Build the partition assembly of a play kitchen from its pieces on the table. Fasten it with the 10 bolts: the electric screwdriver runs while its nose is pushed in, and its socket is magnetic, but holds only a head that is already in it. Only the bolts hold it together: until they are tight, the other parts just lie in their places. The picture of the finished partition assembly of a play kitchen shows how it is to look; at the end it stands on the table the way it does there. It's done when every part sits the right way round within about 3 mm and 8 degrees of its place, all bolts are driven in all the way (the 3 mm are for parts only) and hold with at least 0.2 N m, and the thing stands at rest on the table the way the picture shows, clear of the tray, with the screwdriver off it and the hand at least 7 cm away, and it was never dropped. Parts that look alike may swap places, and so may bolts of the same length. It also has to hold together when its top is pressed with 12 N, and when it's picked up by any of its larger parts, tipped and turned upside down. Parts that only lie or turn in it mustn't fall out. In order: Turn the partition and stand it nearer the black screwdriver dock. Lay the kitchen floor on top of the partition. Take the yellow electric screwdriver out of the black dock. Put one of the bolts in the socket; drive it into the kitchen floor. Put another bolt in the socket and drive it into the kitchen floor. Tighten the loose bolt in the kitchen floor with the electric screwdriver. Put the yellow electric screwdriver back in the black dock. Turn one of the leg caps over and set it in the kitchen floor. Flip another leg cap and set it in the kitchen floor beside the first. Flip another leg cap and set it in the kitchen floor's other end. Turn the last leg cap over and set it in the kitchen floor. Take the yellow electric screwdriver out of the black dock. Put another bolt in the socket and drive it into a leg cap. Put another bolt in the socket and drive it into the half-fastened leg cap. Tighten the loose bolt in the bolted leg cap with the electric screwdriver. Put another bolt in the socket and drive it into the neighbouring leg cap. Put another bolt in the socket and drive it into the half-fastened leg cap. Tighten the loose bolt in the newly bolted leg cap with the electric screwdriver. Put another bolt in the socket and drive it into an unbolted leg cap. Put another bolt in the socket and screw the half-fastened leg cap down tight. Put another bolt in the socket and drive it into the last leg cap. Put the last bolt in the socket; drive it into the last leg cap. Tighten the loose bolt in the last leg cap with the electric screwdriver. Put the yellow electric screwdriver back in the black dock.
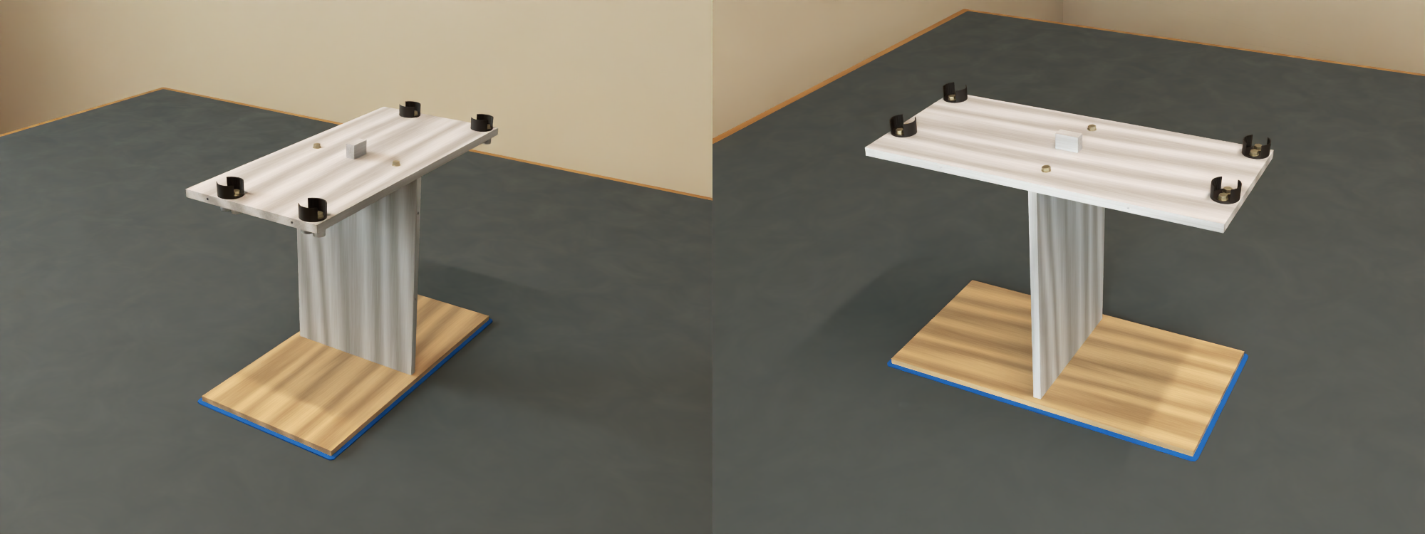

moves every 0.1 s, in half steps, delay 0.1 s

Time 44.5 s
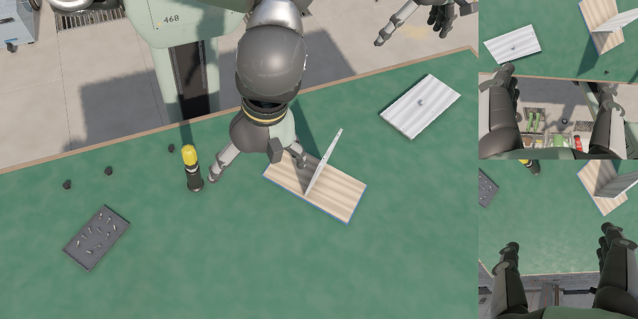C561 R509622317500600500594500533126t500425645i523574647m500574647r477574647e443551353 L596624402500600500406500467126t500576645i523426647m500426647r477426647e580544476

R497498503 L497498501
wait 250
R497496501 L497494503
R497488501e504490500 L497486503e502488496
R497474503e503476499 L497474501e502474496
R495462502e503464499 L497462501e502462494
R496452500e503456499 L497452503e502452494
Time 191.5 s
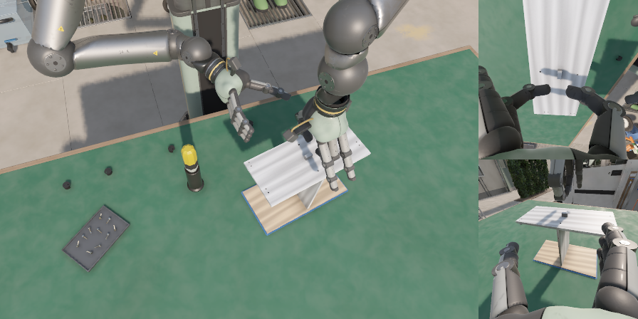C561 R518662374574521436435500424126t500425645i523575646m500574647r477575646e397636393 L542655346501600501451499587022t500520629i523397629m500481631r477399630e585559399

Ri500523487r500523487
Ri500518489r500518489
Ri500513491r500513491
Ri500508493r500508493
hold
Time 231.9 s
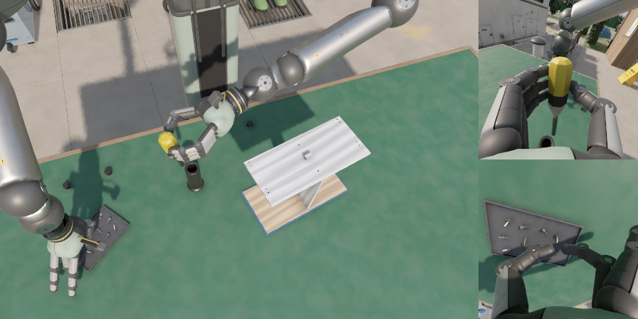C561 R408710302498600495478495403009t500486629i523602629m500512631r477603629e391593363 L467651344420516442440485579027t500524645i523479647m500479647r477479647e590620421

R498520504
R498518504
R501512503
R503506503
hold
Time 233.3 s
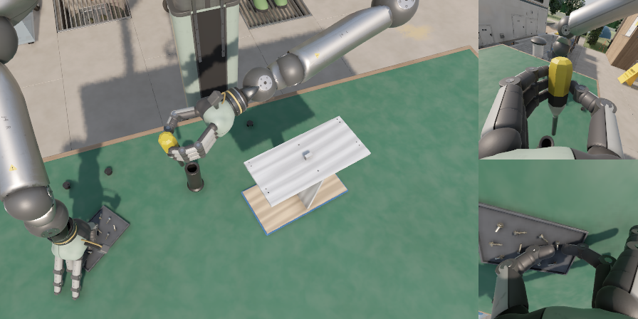C561 R408715302498600495478495403009t500486629i523602629m500512631r477603629e394597363 L467651344420516442440485579027t500524645i523479647m500479647r477479647e590620421

R501508503
R501510503
hold
Rt500500502m500499501
R501508503500500500500t500503502m500496501
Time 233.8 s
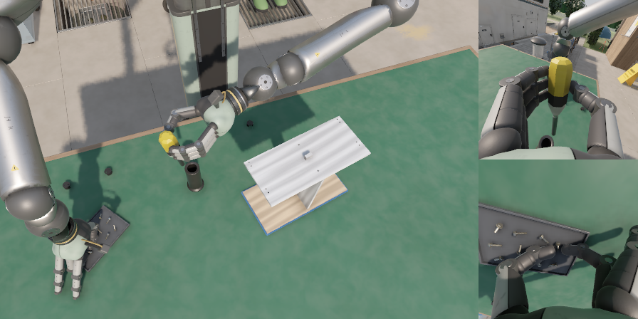C561 R408716302499600495477495403008t500487627i523602629m500512630r477603629e395598363 L467650344420515442440485579027t500524645i523479647m500479647r477479647e589620421

hold
R501506503t500503502m500496501
Rt500502502m500496501
Rt500502502m500496501
Rt500502502
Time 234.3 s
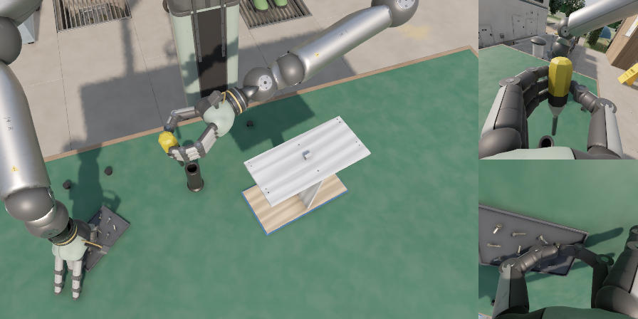C561 R408716302499600495477495403000t500491627i523602629m500507630r477603629e395598363 L467651344420516442440485579027t500524645i523479647m500479647r477479647e589620421

Rt500498501m500500501
R500508504t500499500i500498502m500497498r500499501
Rt500501499i500494505m500495497r500495504
Rm500495497r500492506
Rt500502500i500494505m500494498e502542516
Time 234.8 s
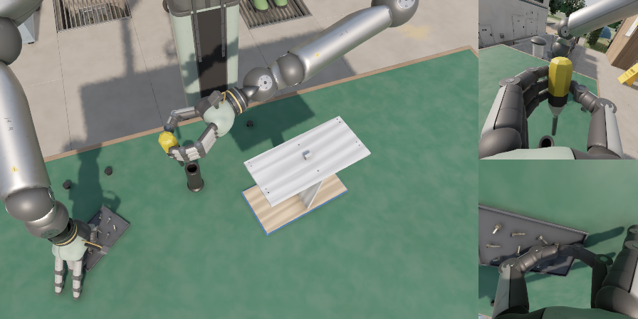C561 R408716302499600495477495403000t500491626i523598633m500506629r477598633e395598363 L467651344420516442440485579027t500524645i523479647m500479647r477479647e589620421

Ri500494505r500494505 Le501494494
Ri500493505r500493504
R499504506t500502500i500493505r500493504
R499502506i500493504r500493504
R499500506i500493504m500495497r500493504
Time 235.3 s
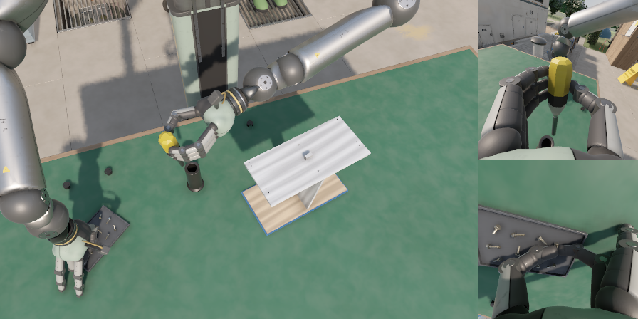C561 R408716301499600495477494403000t500490627i523592637m500505629r477591637e394602365 L467651344420516442440485579027t500524645i523479647m500479647r477479647e590620421

R499498506i500493504r500493504
R499494508t500504499i500493504m500494497r500493504
R500486509i500493504r500493504
R501476507i500493504r500494503
R501464503t500504498i500493504r500494503
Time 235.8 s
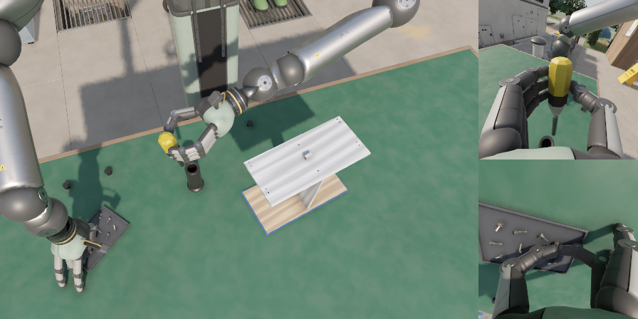C561 R408714302498600495478495403000t500491628i523585642m500505630r477584641e393601365 L467651344420516442440485579027t500524645i523479647m500479647r477479647e590620421

R501468503i500494503r500495503
hold
Rr500497502
hold
Ri500499500
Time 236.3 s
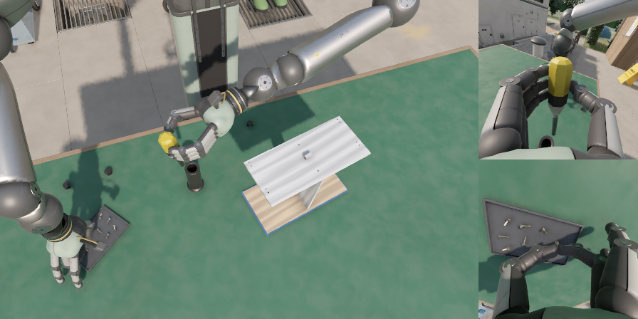C561 R407710302499600495477495403000t500491628i523578645m500505630r477579645e390599366 L467651344420516442440485579027t500524645i523479647m500479647r477479647e590620421

hold
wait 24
R503496503499500497500t500504497
R508492506499498493500
R515490511499498487500
R522488514501498478500
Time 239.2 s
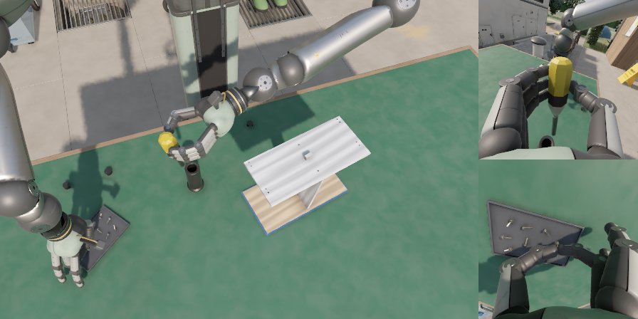C561 R409709303502600495478495403000t500491628i523577645m500505630r477578645e389599366 L467651344420516442440485579027t500524645i523479647m500479647r477479647e590620421

R529484519499498471500
R534482526497496466500
R539482530497494462500
R543482532496494459500
R546482535497494457500 Lr500515495
